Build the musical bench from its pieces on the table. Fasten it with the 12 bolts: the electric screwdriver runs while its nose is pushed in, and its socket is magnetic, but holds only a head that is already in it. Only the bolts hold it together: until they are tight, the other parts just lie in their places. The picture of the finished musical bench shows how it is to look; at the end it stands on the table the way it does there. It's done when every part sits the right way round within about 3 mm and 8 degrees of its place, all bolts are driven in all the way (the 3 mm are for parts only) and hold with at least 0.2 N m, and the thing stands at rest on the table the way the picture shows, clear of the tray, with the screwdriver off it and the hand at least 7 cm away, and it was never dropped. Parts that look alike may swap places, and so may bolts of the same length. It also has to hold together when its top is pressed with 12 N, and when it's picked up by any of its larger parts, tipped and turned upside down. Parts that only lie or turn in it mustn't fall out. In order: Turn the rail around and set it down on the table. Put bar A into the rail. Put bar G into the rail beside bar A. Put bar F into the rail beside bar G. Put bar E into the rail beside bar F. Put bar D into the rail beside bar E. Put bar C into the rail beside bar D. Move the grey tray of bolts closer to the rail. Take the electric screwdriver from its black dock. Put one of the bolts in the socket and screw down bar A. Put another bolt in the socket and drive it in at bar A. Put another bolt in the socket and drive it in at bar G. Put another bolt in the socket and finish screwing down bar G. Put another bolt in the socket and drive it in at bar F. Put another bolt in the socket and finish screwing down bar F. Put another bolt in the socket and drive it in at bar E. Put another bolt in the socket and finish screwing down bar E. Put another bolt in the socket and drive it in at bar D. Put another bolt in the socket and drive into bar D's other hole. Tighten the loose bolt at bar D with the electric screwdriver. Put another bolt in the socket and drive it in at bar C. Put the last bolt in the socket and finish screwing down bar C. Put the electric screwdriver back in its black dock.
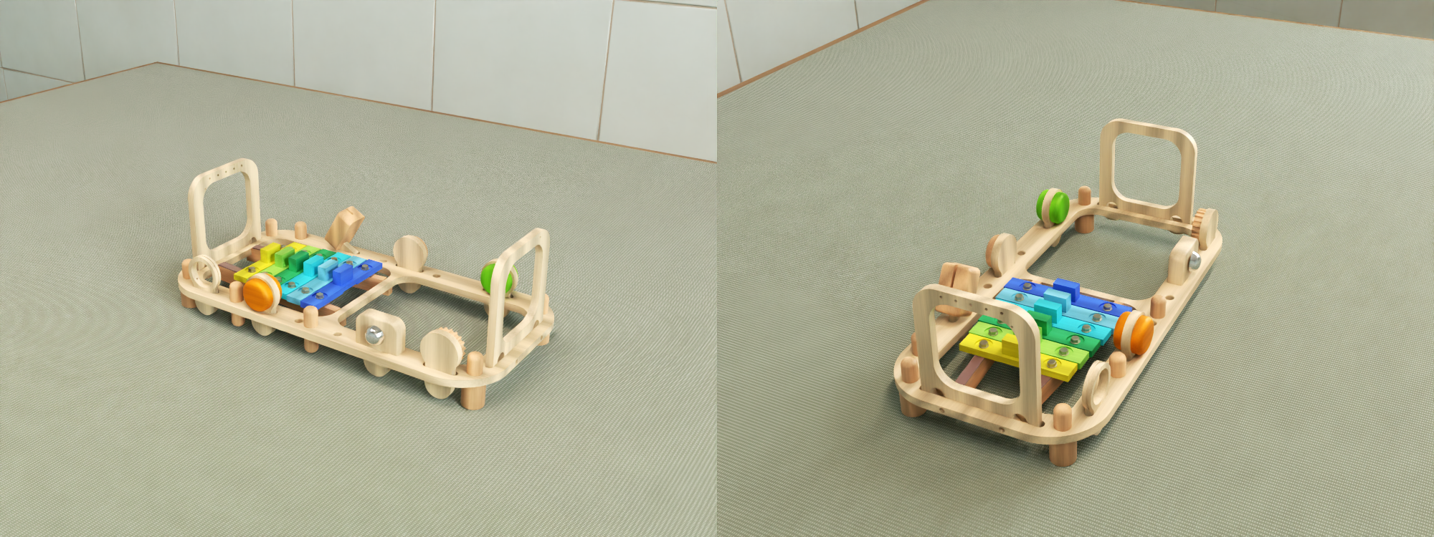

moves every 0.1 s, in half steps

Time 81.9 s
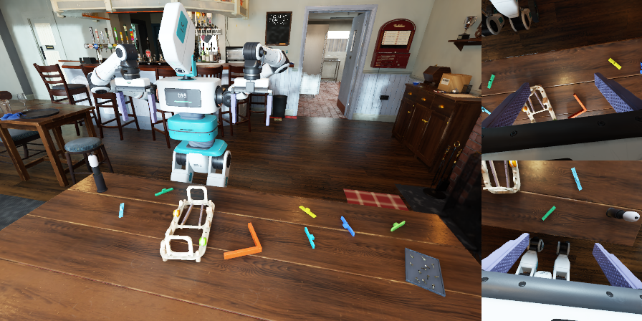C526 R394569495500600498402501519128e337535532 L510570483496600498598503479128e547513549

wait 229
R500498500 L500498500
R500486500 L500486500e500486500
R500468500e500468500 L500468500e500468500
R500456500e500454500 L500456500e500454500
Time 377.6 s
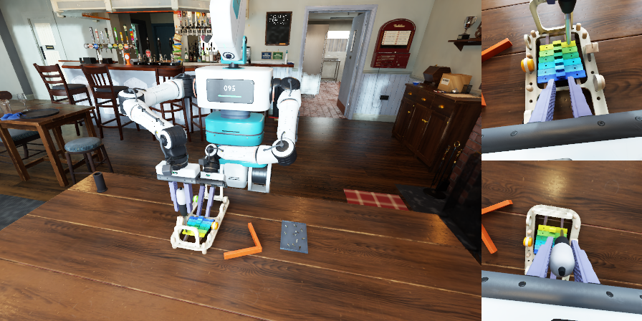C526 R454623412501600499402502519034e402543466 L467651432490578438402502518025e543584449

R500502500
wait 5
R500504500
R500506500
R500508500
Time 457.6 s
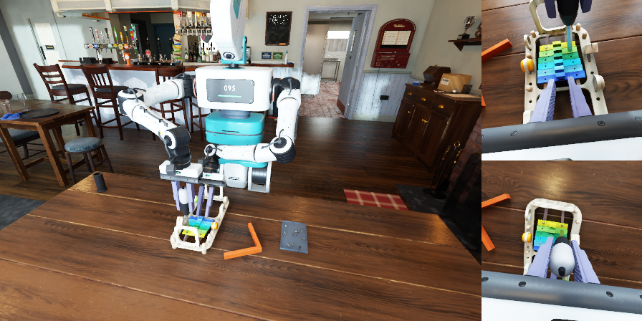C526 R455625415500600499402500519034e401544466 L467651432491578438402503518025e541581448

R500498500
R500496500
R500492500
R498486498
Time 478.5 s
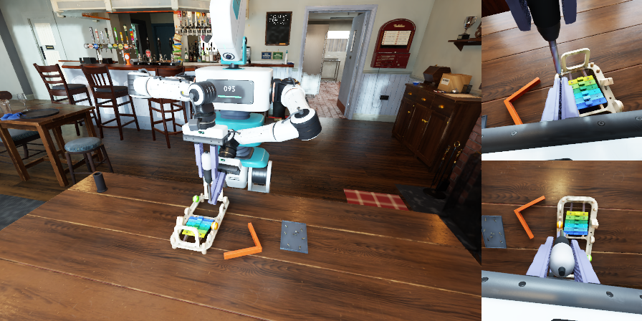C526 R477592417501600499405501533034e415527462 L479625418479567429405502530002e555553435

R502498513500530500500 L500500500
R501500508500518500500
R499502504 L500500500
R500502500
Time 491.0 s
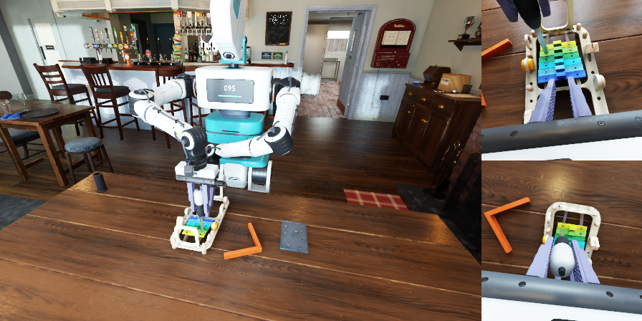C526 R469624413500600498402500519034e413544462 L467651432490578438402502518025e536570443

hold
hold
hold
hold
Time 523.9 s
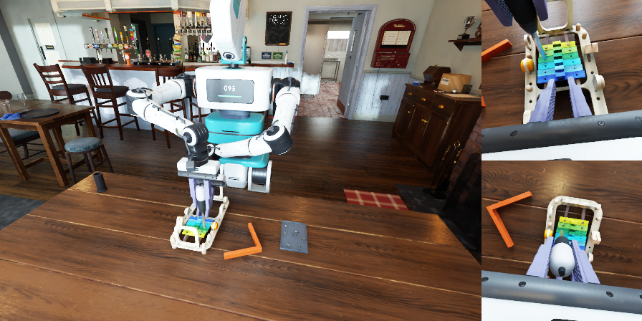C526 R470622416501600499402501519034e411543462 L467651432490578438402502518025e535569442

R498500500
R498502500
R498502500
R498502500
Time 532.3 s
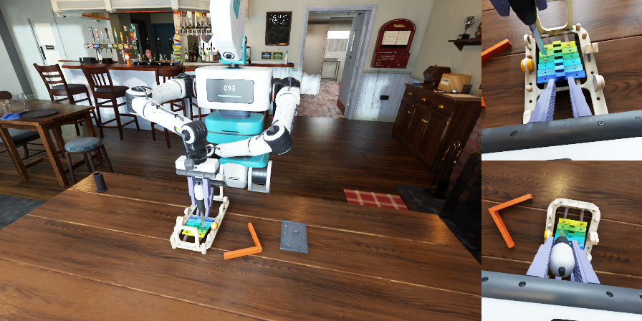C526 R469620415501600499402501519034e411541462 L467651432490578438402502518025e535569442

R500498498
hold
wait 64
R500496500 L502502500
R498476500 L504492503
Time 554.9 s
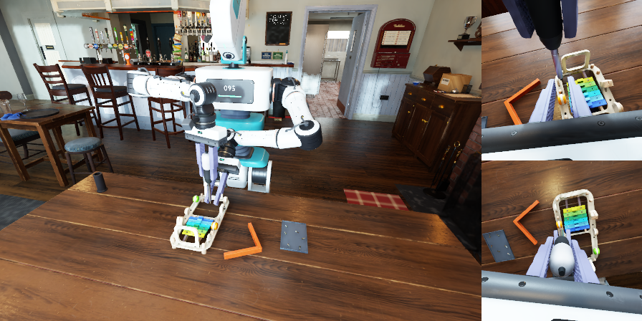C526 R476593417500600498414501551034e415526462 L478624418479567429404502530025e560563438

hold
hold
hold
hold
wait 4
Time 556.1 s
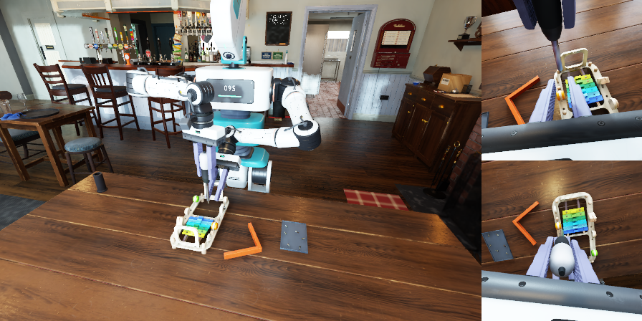C526 R474593416500600498412501548034e413526462 L478623423480569430404502529025e557564438

R437532503500472500500 L448552542519484493500
R426540503502466500500 L451558538519486493500
R437546503502468500500 L465558526515490496500
R450550506500476500500 L479556515
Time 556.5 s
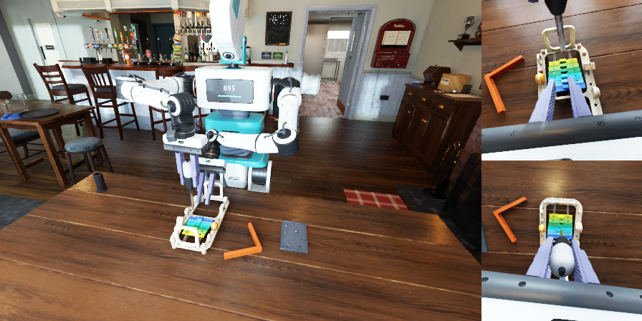C526 R459602417501600499403501526034e402532466 L468635431491578438402503518025e542572442

R469552505500486500500e478520510 L493558507
R486554502500494500500 L500558502e502522511
R496548499 L502546500
R502544500 L500528500
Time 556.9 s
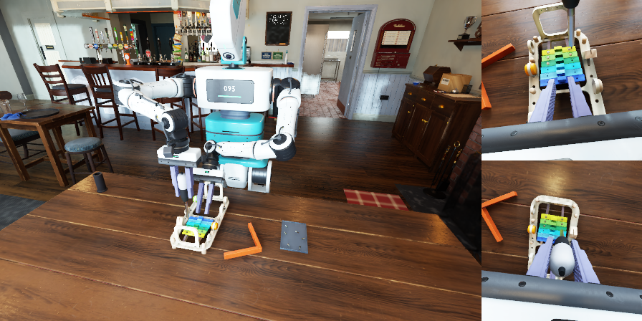C526 R455613418501600499402501519034e399536468 L467647432491578438402503518025e540577445

R502536502 L500520502
R500518498 L500512500
R498508498
R500508500 L502504498
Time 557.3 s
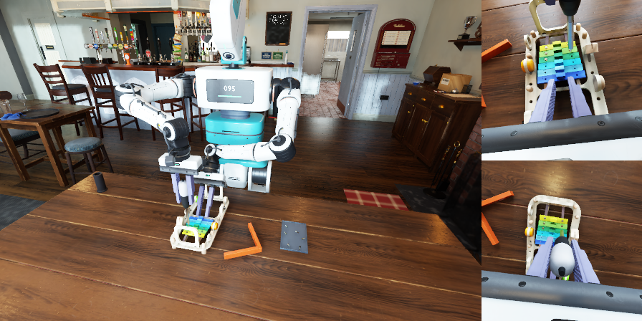C526 R455619418501600499402501519034e399539467 L467650432491578439402503519025e540579446

R500506500 L500504500
L500506500
hold
hold
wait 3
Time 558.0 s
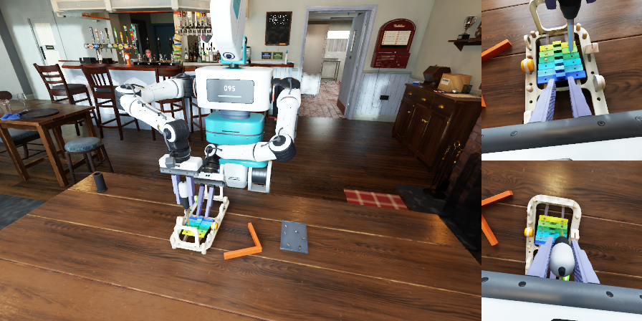C526 R455620418501600499402501519034e399540467 L467651432490578438402503518025e540579446

hold
hold
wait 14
R500500502
R501502506
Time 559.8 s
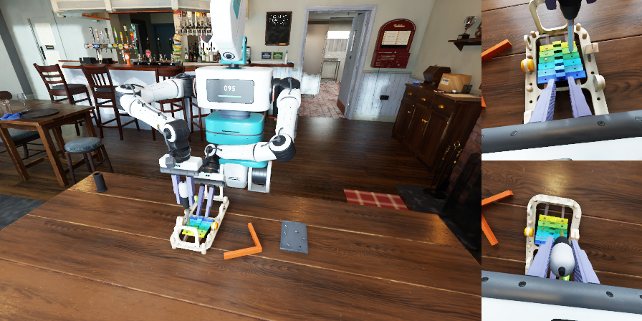C526 R455620418501600499402501519034e399540467 L467651432490578438402503518025e540579446

R501502508
R501504506
R500504502
R500502500
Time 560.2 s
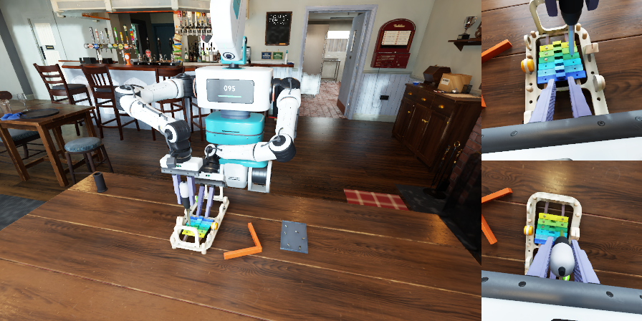C526 R455621419501600499402501519034e398541468 L467651432490578438402503518025e540579446

R500502500
R500502500
R500502500
R500504500
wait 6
R498504498
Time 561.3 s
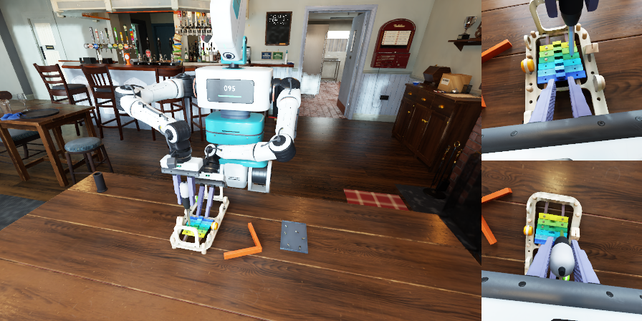C526 R455622420501600499402501519034e398541468 L467651432490578438402503518025e540579446

hold
R498504498
R498498498
hold
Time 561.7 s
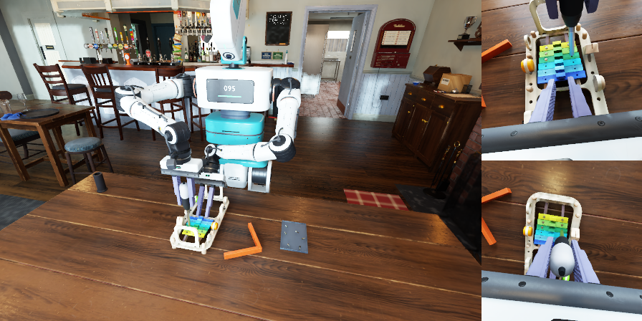C526 R455622419501600499402501519034e399541468 L467651432490578438402503518025e540579446

R498498498
hold
hold
hold
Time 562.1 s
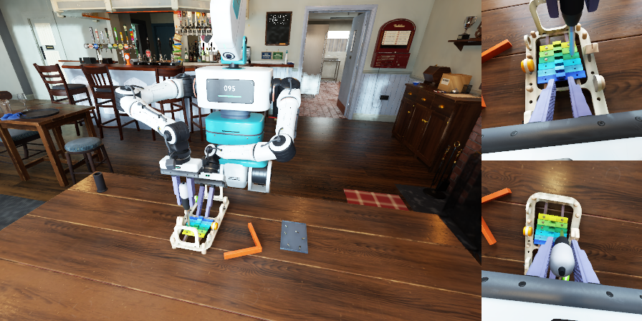C526 R455622419501600499402501519034e398541468 L467651432490578438402503518025e540579446

hold
R500500500
hold
R500502500
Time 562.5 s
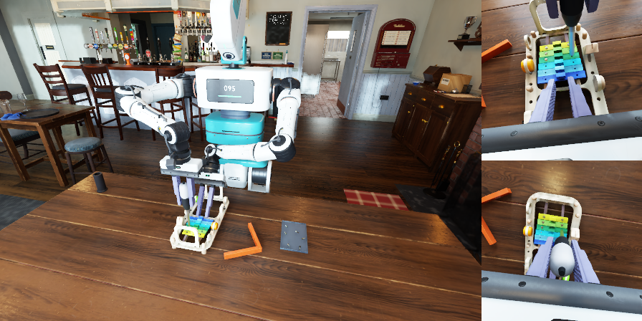C526 R455622419501600499402501519034e398541468 L467651432490578438402503518025e540579446

R500504500
hold
R500502500
R500502502
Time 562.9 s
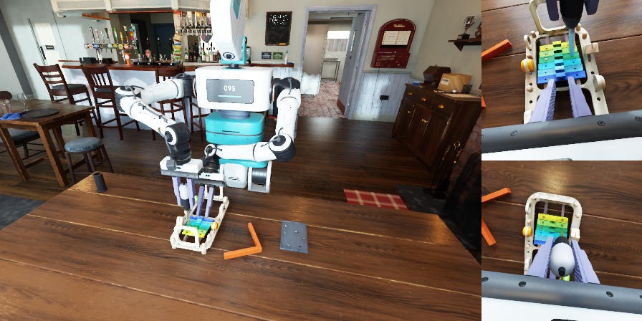C526 R455623419501600499402501519034e399542468 L467651432490578438402503518025e540579446

R500504502
hold
R500506500
R500508500
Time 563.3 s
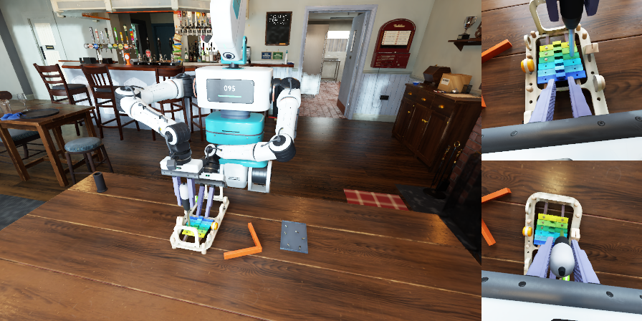C526 R455623419501600498402501519034e398542468 L467651432490578438402503518025e540579446

R500510500
R500510500
hold
R500510500
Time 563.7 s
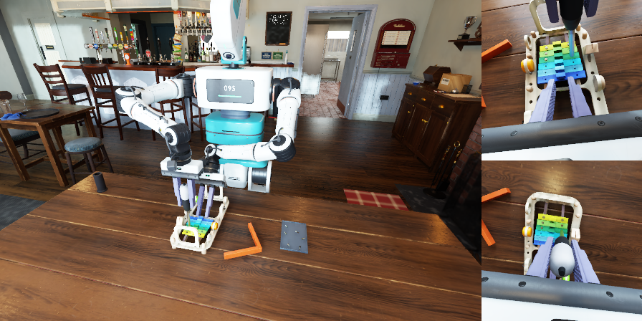C526 R455624419501600499402501519034e399542467 L467651432490578438402503518025e540579446

hold
hold
hold
hold
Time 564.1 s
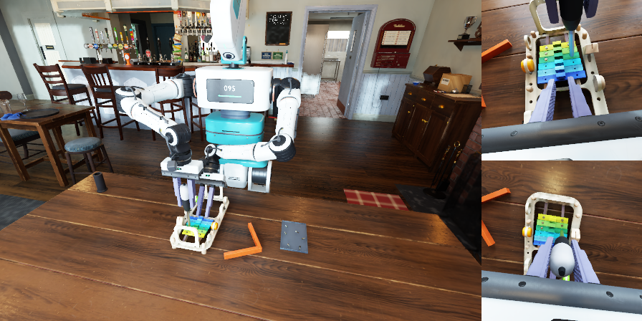C526 R455624419501600499402501519034e399542467 L467651432490578438402503518025e540579446

R500510500
hold
hold
hold
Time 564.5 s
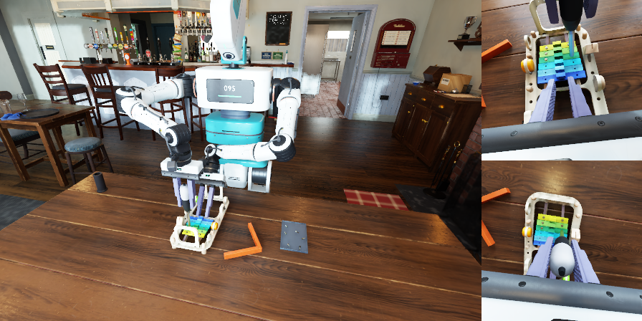C526 R455624419501600499402501519034e399542467 L467651432490578438402503518025e540579446

hold
R500510502
hold
hold
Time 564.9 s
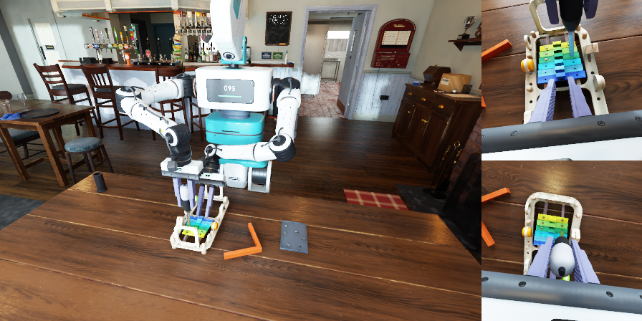C526 R455624419501600498402501519034e399542467 L467651432490578438402503518025e540579446

R500510500
hold
R500510500
hold
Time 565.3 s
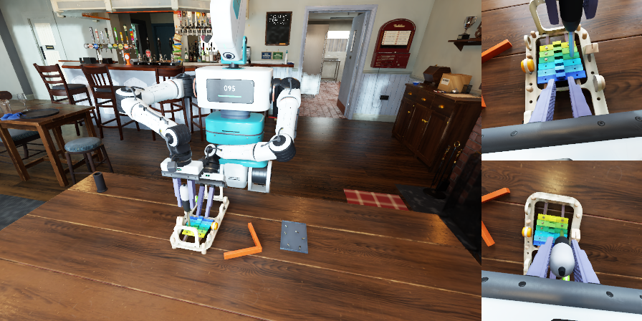C526 R455624419501600499402501519034e399542467 L467651432490578438402503518025e540579446

R500510500
hold
R500510500
hold
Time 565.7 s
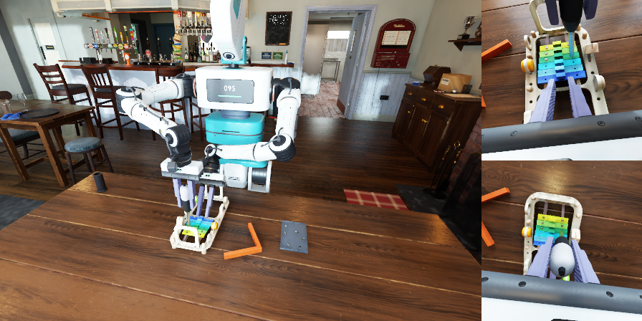C526 R455625419501600499402501519034e399542467 L467651432490578438402503518025e540579446

hold
R500510500
hold
R500510502
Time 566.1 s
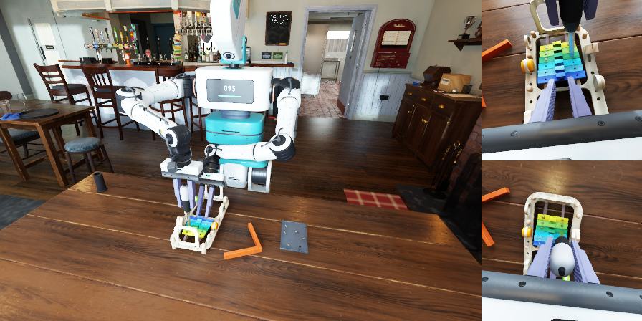C526 R455625419501600499402501519034e399543467 L467651432490578438402503518025e540579446

R498510502
R498510500
hold
hold
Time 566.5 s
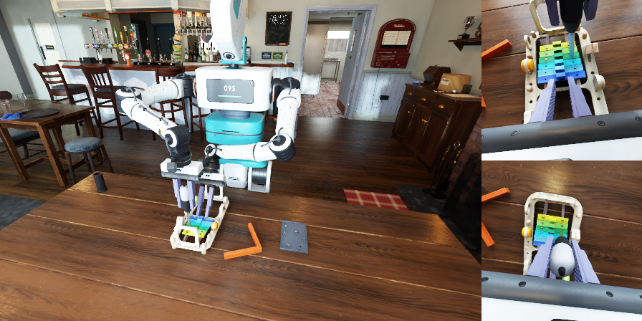C526 R455625419501600499402501519034e399543467 L467651432490578438402503518025e540579446

hold
hold
hold
hold
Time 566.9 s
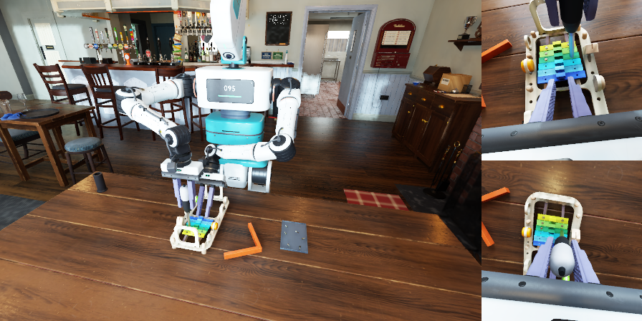C526 R455625419501600499402501518034e399543468 L467651432490578438402503518025e540579446

hold
hold
hold
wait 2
R498504500
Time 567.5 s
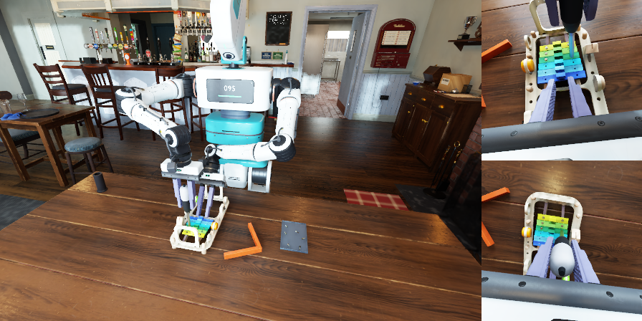C526 R455625419501600499402501519034e399543467 L467651432490578438402503518025e540579446

R498500500
R498498500
R498496500
R498492498
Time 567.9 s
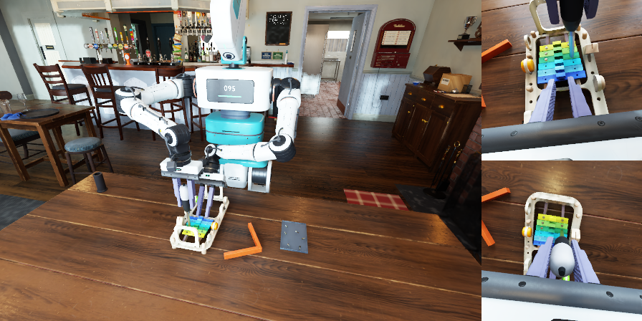C526 R455624419501600499402502519034e398542468 L467651432490578438402503518025e540579446

R499484496
R499476492
R499478492
R499488494
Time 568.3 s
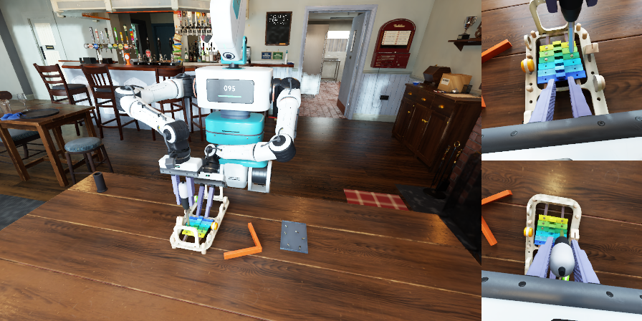C526 R455621418501600499402501519034e399541467 L467651432490578438402502519025e540579446

hold
hold
hold
R500498500
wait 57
R500490500 L502500500
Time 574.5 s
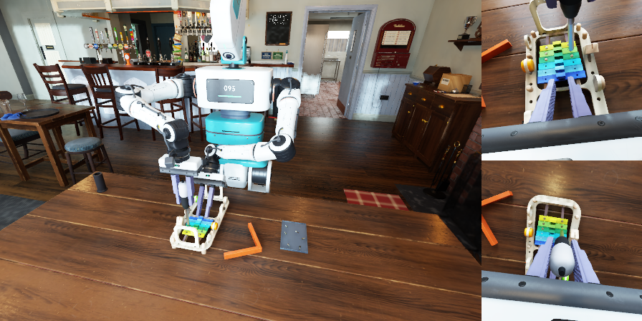C526 R455620418501600499402501519034e399541467 L467651432490578438402503519025e540579446

R500468500 L501488504
R502446498 L506476503
R504434499 L514470498
R511432496e511464496 L534474494504500501500
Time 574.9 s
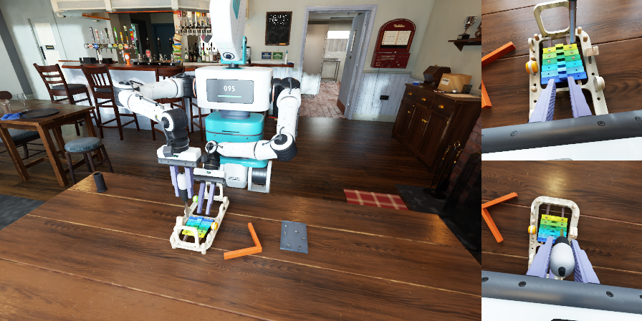C526 R455610417501600499402501519034e398536468 L469646432490578439402503519025e542577445

R524438492 L563482491513500498500
R537442486 L585492488523500494503
R548448480 L595502490536500492500
R552454479 L599506493546500490495
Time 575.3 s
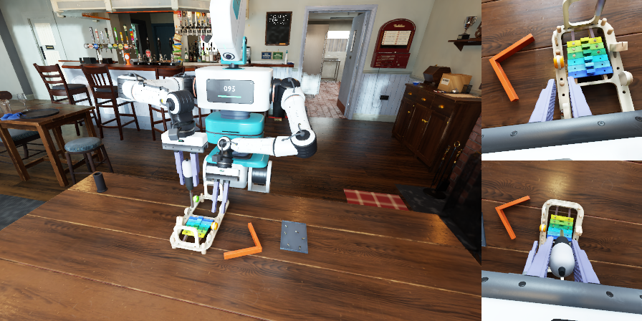C526 R463597414501600499402501519034e406530465 L486644430493588453402503519026e561571441

R552456481 L600506495551500489500
R548458482 L600504495551498489489
R543464485e548476490 L599502493548496490500
R532474489 L586502495539478495500
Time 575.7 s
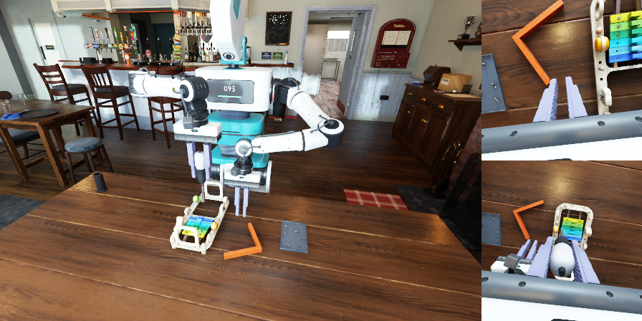C526 R473588410501600499402501519034e418525461 L509645429501599489402503519017e581562442

R515486495 L566502493526442501500
R502496498498500500500 L552502495514418500500
L541502495504410499500
L538502494500408498497e526500517
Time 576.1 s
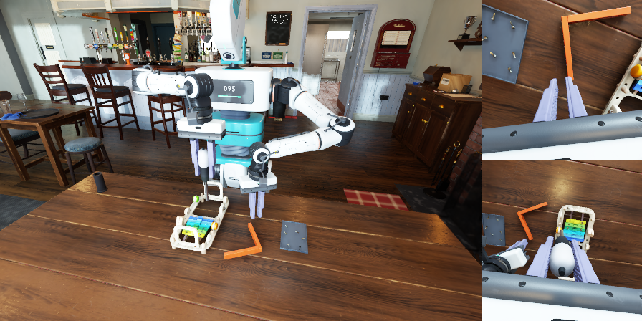C526 R475586409501600498402501519034e420524461 L521645430502600503407503465017e590563447

L536500492500408500507
L534500492500410500500
L532500493500410498500
L530500493500410500505
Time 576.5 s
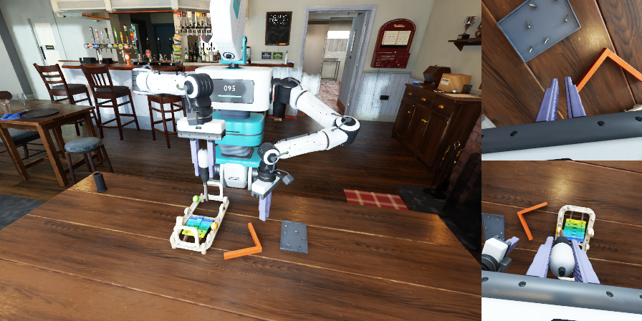C526 R475587409501600498402501519034e420524461 L526645429499600504445503417014e596563451

L529500495500408500500
L531500495500408500500
L529500495500410500500e520498514
L529500495500410500500
